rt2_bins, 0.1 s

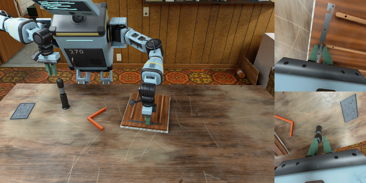R 473 -90 1012, -1 0 -100, -15 -99 0, 18. L 612 434 793, 0 2 -100, -99 16 0, 18. Base. Camera 1488 387 1587, -83 -1 -56, -1 100 0

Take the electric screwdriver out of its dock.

0 128 128 128 128 128 128 212 128 128 128 128 128 128 214 128 128 128
